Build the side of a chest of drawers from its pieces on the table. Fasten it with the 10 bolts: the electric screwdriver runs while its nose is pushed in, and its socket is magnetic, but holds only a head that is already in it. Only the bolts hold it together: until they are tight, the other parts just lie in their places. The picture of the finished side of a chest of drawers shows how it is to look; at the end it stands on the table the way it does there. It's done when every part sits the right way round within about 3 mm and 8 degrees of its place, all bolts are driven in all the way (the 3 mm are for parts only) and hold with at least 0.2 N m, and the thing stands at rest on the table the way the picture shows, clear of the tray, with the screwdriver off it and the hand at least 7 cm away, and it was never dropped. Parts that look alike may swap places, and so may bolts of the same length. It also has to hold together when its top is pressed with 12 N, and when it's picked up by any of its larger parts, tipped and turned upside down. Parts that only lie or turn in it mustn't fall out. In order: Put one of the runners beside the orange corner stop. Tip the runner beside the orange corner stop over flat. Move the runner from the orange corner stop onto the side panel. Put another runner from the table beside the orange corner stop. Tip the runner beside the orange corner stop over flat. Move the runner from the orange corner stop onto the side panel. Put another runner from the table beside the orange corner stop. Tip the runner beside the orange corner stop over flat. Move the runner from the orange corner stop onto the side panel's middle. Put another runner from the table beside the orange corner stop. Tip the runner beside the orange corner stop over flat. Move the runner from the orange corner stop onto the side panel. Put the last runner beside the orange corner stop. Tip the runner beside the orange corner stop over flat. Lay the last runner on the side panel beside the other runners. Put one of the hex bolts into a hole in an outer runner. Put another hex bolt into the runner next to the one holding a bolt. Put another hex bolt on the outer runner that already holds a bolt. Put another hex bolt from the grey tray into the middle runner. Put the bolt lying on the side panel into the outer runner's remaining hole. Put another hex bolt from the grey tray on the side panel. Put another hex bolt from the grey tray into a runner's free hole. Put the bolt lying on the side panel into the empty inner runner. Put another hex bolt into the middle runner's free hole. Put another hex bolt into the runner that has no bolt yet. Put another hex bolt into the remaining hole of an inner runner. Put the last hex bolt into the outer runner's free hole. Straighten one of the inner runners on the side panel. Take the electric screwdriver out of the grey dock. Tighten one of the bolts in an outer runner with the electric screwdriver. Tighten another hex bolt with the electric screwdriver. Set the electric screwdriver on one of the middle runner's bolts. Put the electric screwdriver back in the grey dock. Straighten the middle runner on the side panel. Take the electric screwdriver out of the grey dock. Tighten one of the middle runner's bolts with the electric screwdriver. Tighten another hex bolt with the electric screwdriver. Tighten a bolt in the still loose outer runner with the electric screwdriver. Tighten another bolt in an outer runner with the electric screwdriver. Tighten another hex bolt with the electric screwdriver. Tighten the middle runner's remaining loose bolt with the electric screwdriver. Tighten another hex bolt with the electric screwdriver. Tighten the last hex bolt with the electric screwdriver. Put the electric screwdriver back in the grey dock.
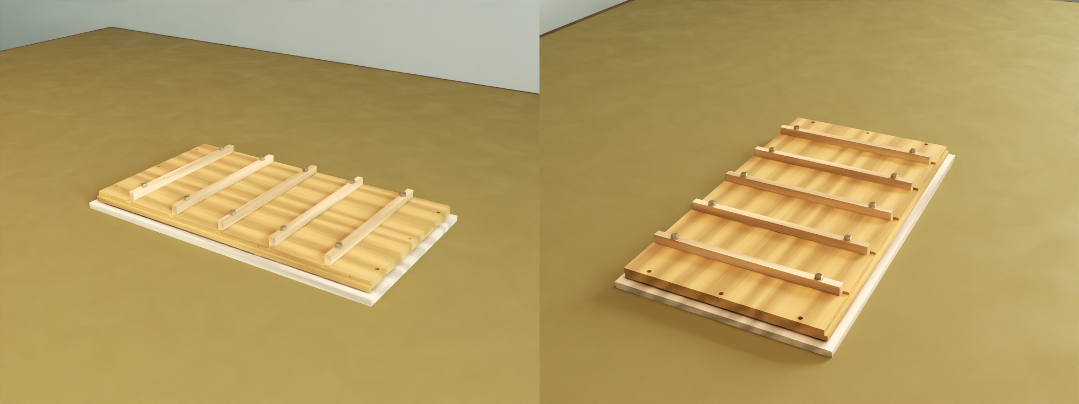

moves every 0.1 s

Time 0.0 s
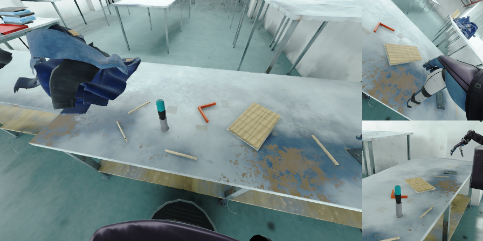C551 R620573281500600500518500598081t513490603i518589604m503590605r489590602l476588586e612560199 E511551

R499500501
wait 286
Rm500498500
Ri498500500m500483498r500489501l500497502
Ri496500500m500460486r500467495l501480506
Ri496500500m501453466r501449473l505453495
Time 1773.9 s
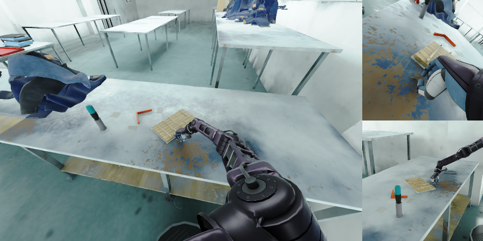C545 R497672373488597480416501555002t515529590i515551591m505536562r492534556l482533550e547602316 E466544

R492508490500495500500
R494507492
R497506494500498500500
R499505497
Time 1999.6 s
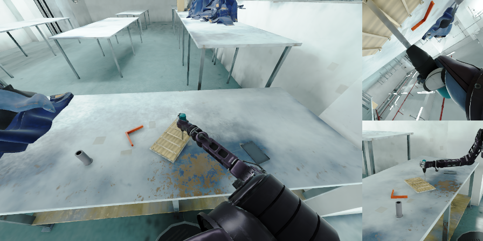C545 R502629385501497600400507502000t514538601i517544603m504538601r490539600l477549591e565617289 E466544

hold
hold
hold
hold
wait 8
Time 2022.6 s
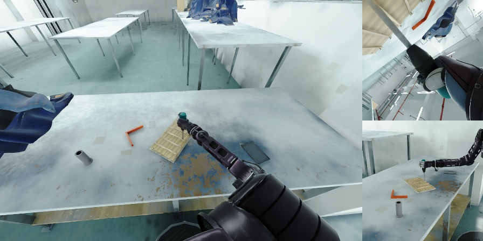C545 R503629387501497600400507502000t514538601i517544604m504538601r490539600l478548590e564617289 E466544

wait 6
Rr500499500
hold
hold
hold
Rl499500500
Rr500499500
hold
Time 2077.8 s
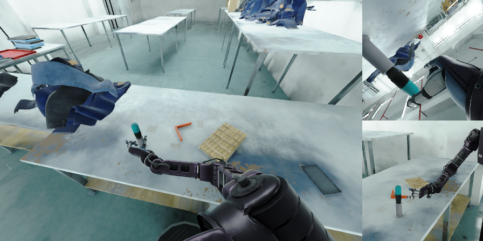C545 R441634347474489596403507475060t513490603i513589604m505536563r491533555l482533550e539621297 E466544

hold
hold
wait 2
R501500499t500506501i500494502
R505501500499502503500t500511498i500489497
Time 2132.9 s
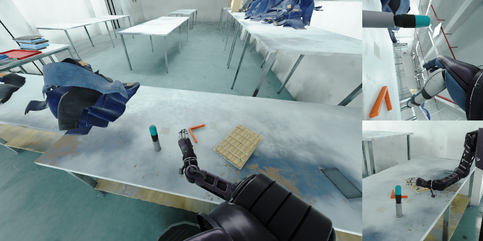C545 R508640353527544586440438551081t513489603i518588605m503590605r490590602l476588586e567623269 E466544

R476498491507488487500
R476498491507488487500
R475498492507489487500
R475497492507489487500
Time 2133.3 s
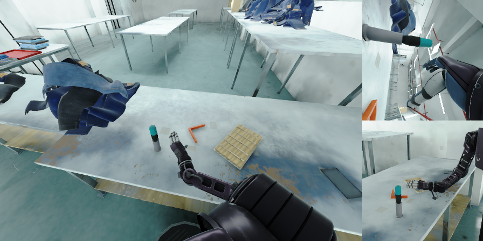C545 R498639350519530594422446533081t513489603i518588605m503590605r490590602l476588586e567623272 E466544

R475496492507488487500
R476496492507488487500
R476496493507488487500
R476496493507488487500
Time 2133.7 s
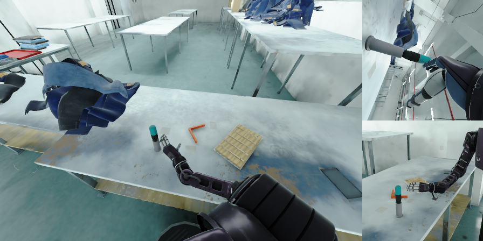C545 R486637346506516599408462511081t513489603i518588605m503590605r490590602l476588586e566622276 E466544

R476496492507488487500e500496515
R476496491507488487500
R476497492506488486500
R476498492506488486500
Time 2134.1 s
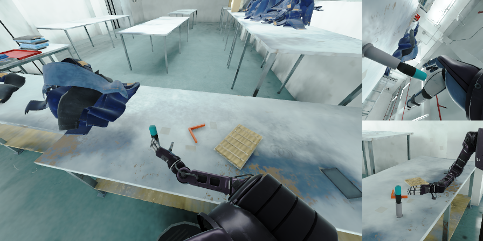C545 R475635343491506599402481492081t513489603i518588605m503590605r490590602l476588586e565621281 E466544

R478498492506489488500
R480498492506490489500
R483499493505492491500
R487499495504493493500
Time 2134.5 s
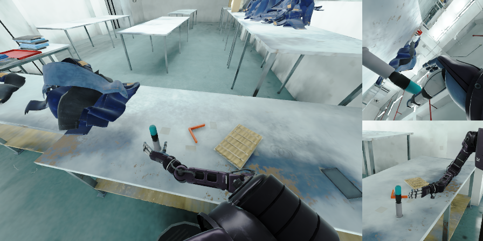C545 R467634340479500598402497479081t513489603i518588605m503590605r490590602l476588586e563620286 E466544

R492498497502496495500
R496499498501498498500
hold
hold
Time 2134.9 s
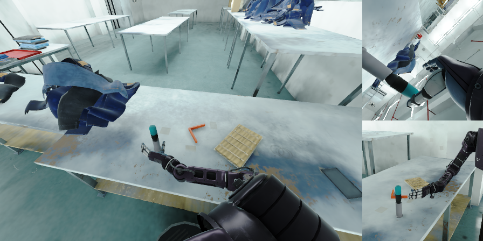C545 R466634339476499597403500476081t513489603i518588605m503590605r490590602l476588586e563619287 E466544

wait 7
R499501504
R499502510
R498502517
R496502521
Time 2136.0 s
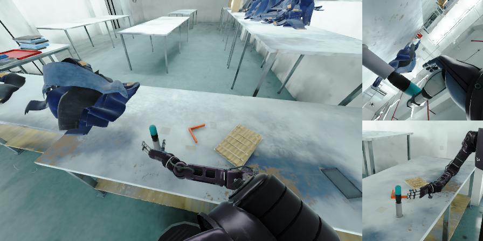C545 R466635344476499597403500476081t513489603i518588605m503590605r490590602l476588586e562619289 E466544

R495502525
R494502528
R492501529
R491500529
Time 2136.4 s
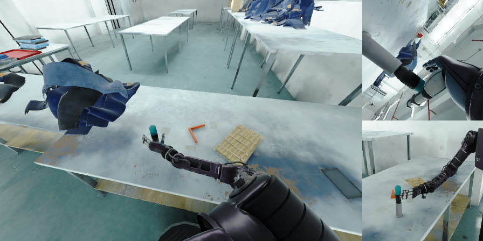C545 R463635355476499597403500476081t513489603i518588605m503590605r490590602l476588586e557619293 E466544

R492500528
R493500526t500504501i500498501m500497500r500498500l500498501
R495500521t500509502i500495501m500495500r500495500l500497502
R496500517m500495500r500495500
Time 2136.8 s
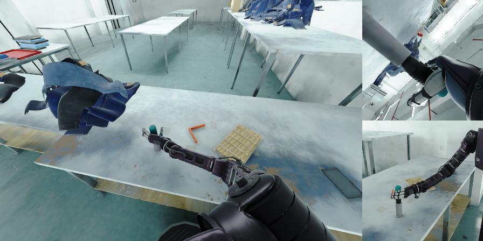C545 R461636366476499597403500476081t513493604i518585605m503587605r490587602l476586587e550618297 E466544

R497500511i500496500m500495500r500495500
R498500507i500501500m500499500r500496500l500496502
R499500503t500512501i500495501m500497500
Rt501526500i500487502m500494501
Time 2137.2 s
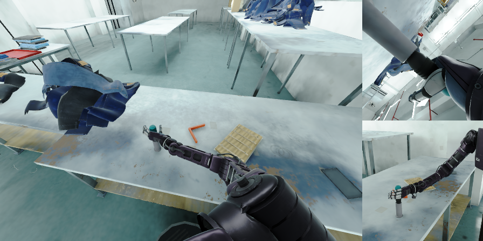C545 R460636370476499597403500476070t513501605i518582606m503583605r490582602l476582589e548617299 E466544

Rt502535496i499481501m500490500
Rt500489499i500504499m500499500
Rm500503500
Rt499484500i501499498m500494500r500487500l500495502
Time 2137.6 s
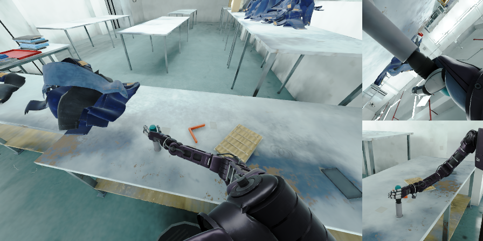C545 R460636370476499597403500476049t513515606i517574607m503578605r490581602l476582589e548617299 E466544

Rt499503499i500491499m500489500l500491503
Rl500492502
hold
Rl500498500
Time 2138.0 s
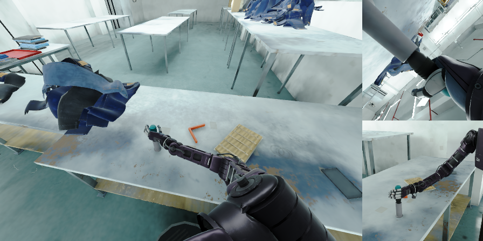C545 R460636370476499597403500476045t512511605i517568606m503568606r490569602l476572592e548617299 E466544

Rl501497500
Rt500502500i500497500m500496500r500496500l501496500
Rt500511500i500488500m500488500r500488500l500488500
Ri500488500l500488500
Rt500507500i500494500m500494500r500495500l500496500
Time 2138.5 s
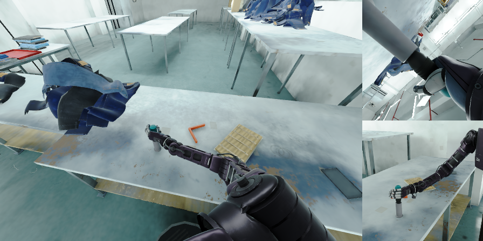C545 R460636370476499597403500476027t512518605i517559606m503558606r490559602l477561592e548617299 E466544

Ri500498500r500497500l501500500
Rt501507498i500495499m500497499l500499500
Rt502515495i500490497m500495498l500499500
Rt502519494i500489497m500494498
